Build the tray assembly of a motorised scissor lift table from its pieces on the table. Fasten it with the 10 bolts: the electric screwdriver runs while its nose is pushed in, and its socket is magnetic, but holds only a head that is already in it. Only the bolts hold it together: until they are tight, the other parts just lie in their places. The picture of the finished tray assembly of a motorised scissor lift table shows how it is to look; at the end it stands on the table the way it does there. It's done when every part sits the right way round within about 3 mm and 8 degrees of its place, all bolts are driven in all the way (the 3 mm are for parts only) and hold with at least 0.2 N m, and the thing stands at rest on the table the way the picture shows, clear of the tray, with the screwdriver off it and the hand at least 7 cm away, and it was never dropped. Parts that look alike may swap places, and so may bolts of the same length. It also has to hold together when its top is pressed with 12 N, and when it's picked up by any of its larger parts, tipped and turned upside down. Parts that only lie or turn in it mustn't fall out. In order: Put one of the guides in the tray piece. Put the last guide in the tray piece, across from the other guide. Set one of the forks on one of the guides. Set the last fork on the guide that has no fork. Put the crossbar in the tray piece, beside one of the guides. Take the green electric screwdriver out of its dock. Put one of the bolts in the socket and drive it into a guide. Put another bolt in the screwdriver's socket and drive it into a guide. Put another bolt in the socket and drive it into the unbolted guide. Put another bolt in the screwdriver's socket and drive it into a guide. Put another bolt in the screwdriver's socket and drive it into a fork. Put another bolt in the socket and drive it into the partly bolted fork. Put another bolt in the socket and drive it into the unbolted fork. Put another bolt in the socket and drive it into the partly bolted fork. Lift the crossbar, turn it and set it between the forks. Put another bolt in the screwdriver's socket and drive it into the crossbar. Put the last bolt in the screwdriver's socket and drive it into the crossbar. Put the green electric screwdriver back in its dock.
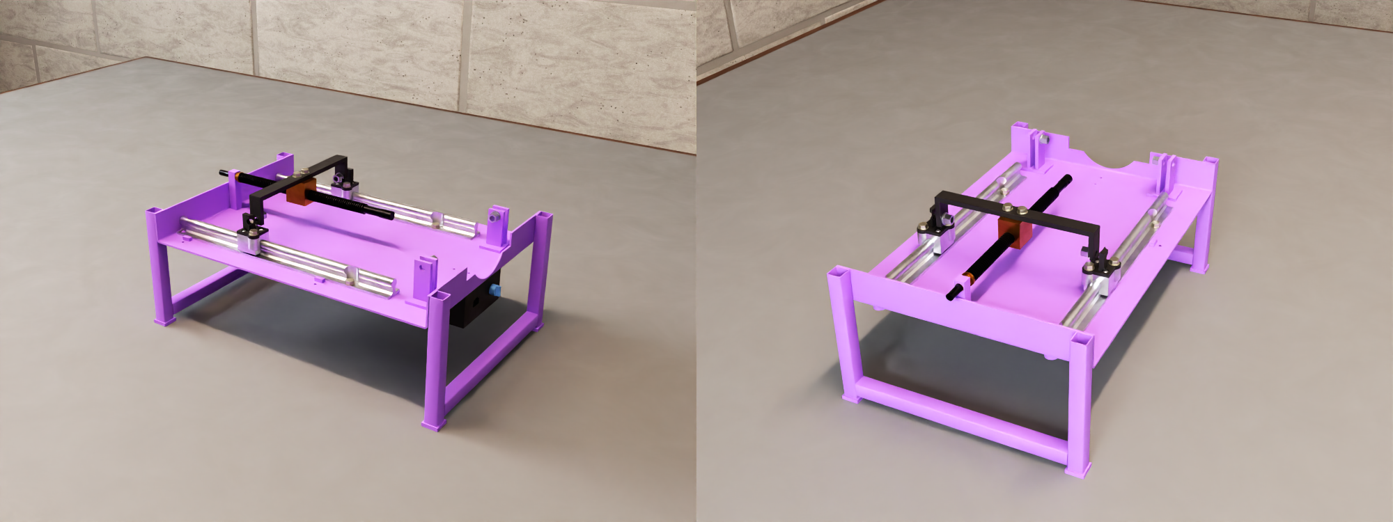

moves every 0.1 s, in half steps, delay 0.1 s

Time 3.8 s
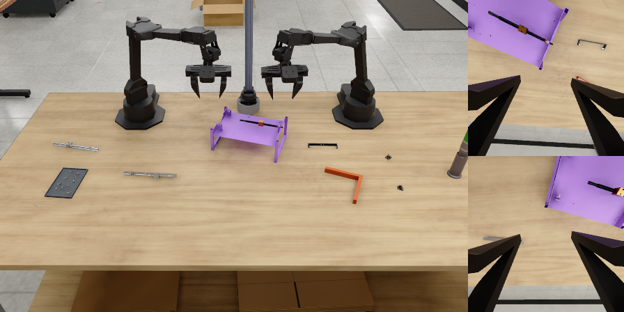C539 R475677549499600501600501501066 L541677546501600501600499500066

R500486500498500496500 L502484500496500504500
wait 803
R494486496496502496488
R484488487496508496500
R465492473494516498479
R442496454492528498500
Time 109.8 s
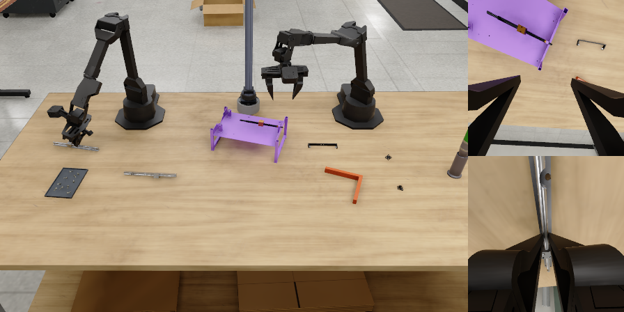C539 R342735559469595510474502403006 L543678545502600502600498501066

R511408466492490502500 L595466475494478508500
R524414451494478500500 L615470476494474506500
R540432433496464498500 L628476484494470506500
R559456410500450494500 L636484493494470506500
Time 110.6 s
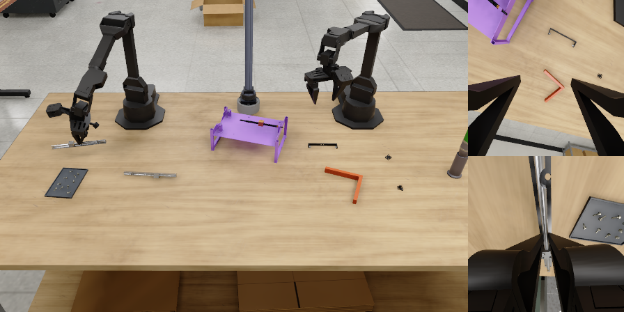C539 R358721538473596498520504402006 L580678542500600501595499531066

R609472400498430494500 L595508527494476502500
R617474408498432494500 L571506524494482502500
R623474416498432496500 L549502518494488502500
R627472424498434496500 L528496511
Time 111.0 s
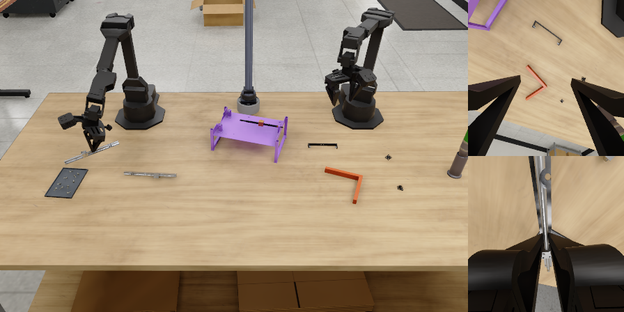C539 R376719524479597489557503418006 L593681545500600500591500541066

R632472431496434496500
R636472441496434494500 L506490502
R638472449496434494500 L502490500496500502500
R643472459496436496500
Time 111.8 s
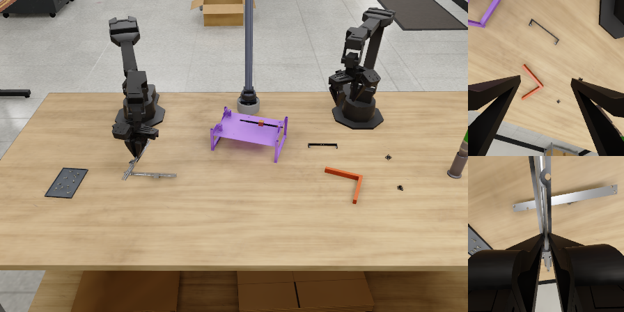C539 R420714511495598479598500479006 L594682546500600500591500542066

R648472499494438494500
R648472507494438494500
R649470515494438494500
R647470523494440494500
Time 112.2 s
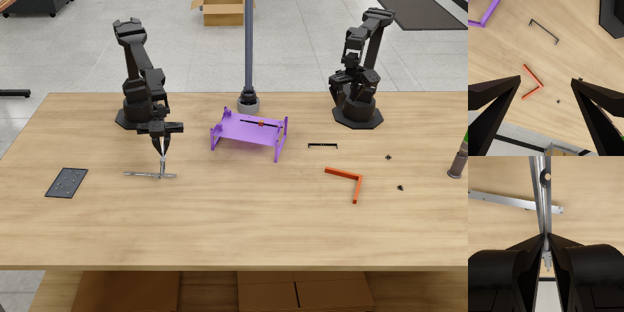C539 R443712513505597478599498515006 L594682546500600500591500542066

R645470531494440494500
R643470539494440494500
R640470547494440492500
R636470553494442492500
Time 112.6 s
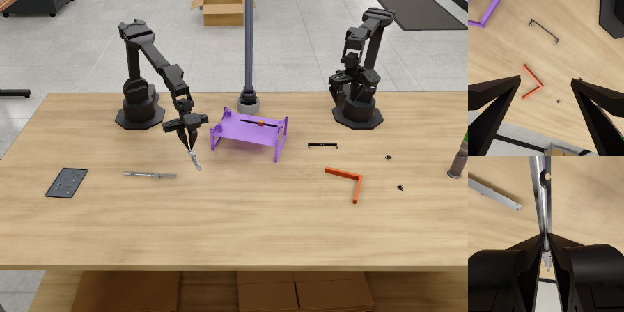C539 R465709519514597480588497547006 L594682546500600500591500542066

R634468559494442492500
R632468566494442492500
R629468574492442492500
R625468580492442490500
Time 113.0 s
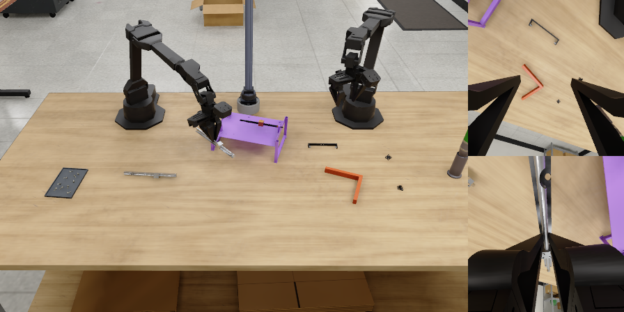C539 R485707530523596484568496573006 L594682546500600500591500542066

R617470582494446490500
R605472578494452490500
R586480571496458492500
R570494560496466492500
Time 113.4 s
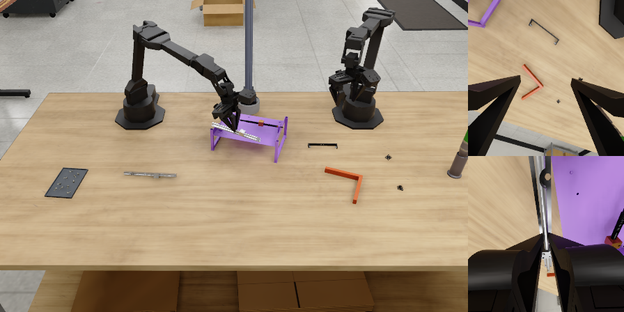C539 R502705543529595489544497590006 L594682546500600500591500542066

R554510546496474494500
R537526529496484494500
R525534515498490494500
R512540506
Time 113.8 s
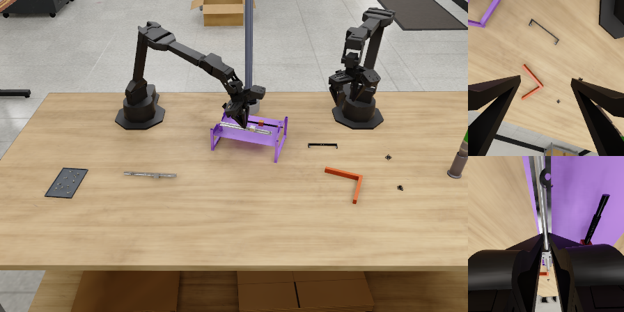C539 R508710550532594492532497595006 L594682546500600500591500542066

R506534500
hold
R502500498498502496500
R504482496
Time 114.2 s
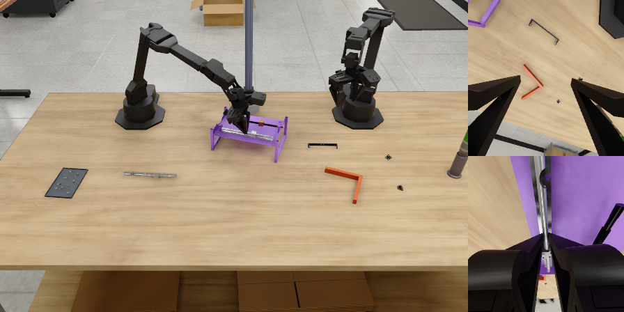C539 R509715550532594493531497595006 L594682546500600500591500542066

R504474494496502494500
R506470494
hold
hold
R506470496
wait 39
L500488498
hold
hold
hold
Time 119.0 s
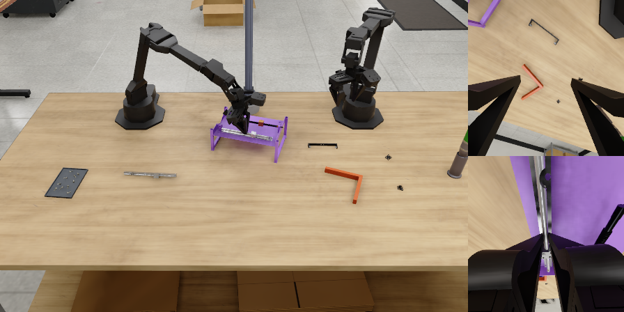C539 R508715550532594492532497595006 L594682546500600500591500542066

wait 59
R508476496
R516482493
R524488493
R530492493
R528492493496498496500
R524488495
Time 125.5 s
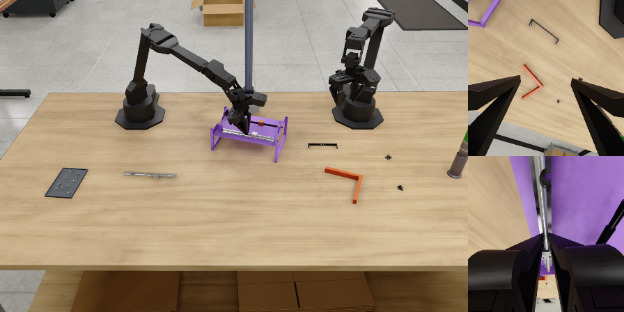C539 R510716549532594492532497595006 L594682546500600500591500542066

R516482493
R510476496498500494500
R506472496
hold
hold
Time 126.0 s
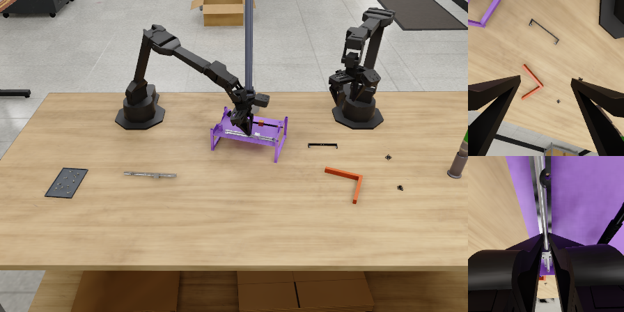C539 R512716549533594492532497595006 L594682546500600500591500542066

hold
hold
hold
hold
hold
hold
hold
hold
hold
hold
hold
hold
hold
hold
hold
hold
hold
R506472494496500494500
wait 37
R506474496
R504482494498500496500
R504490494498500498500
hold
hold
R504480494498500496500
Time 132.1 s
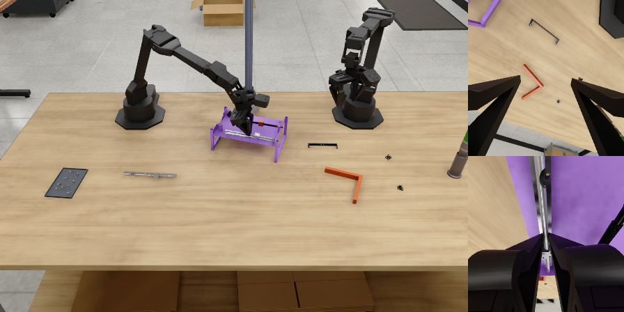C539 R512717549532594492532497595006 L594682546500600500591500542066

R506472496496500494500
R506470496
hold
hold
R506470496
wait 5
R506472496
R506476496
R504478496
hold
R504480498
R504480498
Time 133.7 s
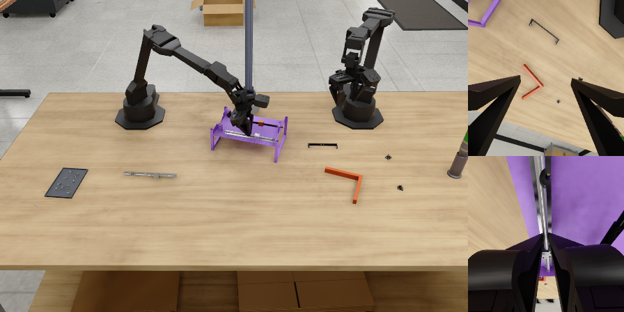C539 R512717549532594492531497595006 L594682546500600500591500542066

R504482498
R502486500498500496500
R502488500
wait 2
R502486498
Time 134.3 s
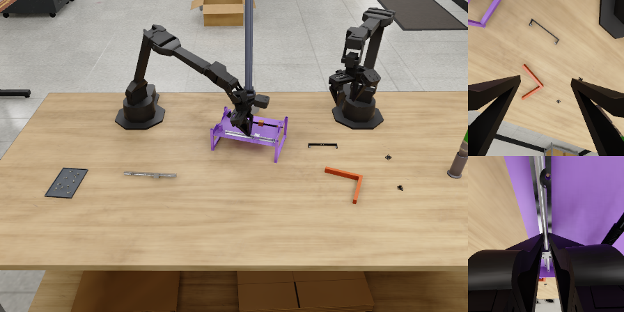C539 R512718549532594492531497595006 L594682546500600500591500542066

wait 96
R504482498
R506476496498500494500
R506472496496500494514
R506472496496500494510
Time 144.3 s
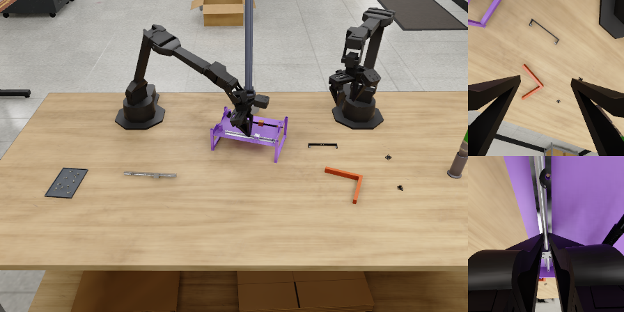C539 R512718549533594492531497595009 L594682546500600500591500542066

hold
hold
R504460496
R500438496496500492500
R490418496
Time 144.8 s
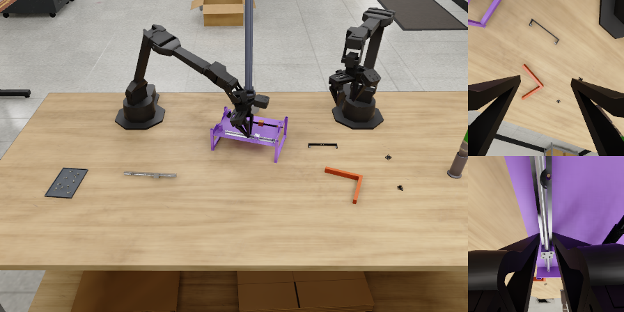C539 R511718549532594492531498595016 L594682546500600500591500542066

R476398493494502492500
R459400481490502492505
R441418462486504494500
R420444443482504499500
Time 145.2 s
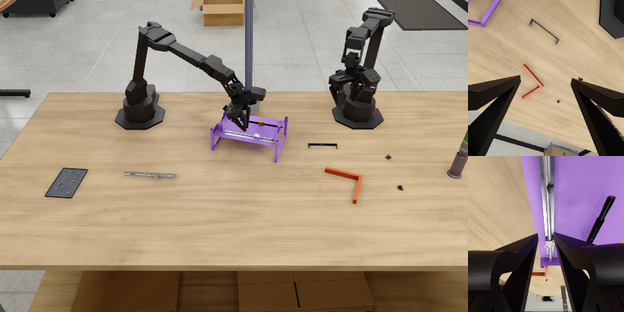C539 R506708548533594490532500595021 L594682546500600500591500542066

R401466425478506503500
R389478418474506503500
R381486418472506505500
R375488424472504507504
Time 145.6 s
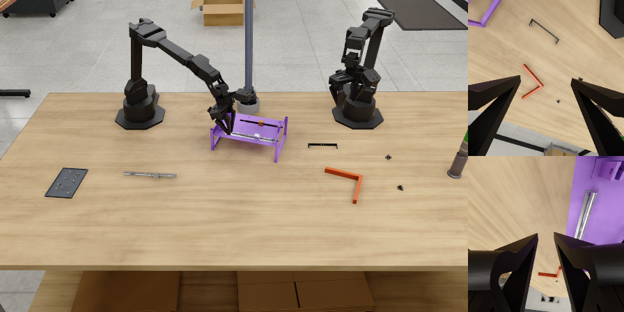C539 R489708536528594479534511593021 L594682546500600500591500542066

R372490430474504509500
R368492438474502509500
R366492447474502511497
R362494455474500513500
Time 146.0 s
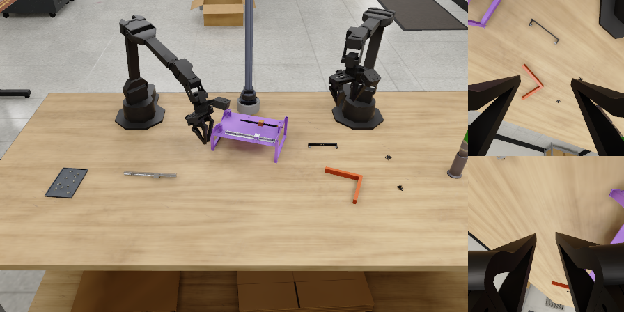C539 R468711526520593468534524591022 L594682546500600500591500542066

R361496463476500513500
R359498473478498515500
R359500481479498517500
R360502493479498517500
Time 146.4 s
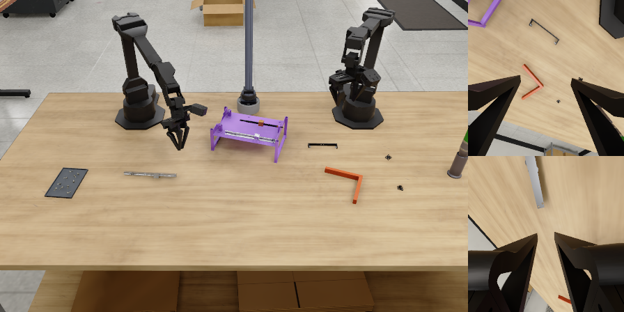C539 R448714522512591461530534589022 L594682546500600500591500542066

R364506503481496519500
R372508508483496519500
R386512510485496517500
R412524505488496512500
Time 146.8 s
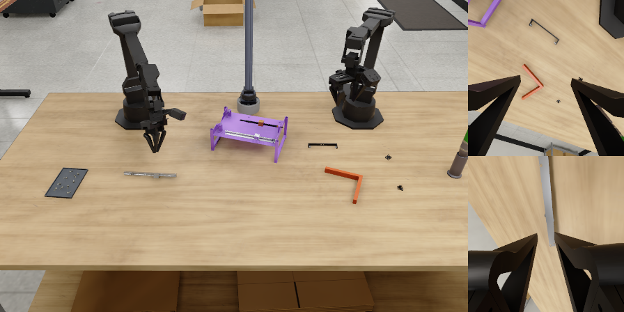C539 R424718523502588453523545586022 L594682546500600500591500542066

R438542492492498510500
R465548481
R485548472
R495532474
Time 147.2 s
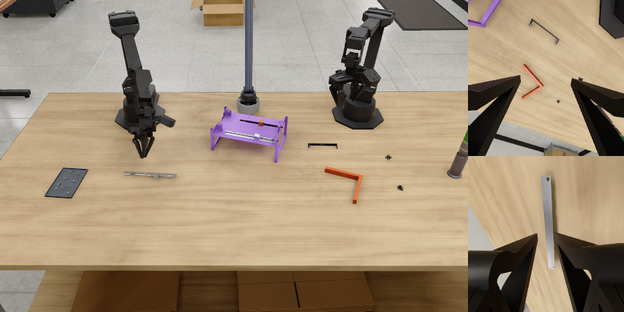C539 R417724522498587451521548585022 L594682546500600500591500542066

hold
hold
R502488490494500498500
hold
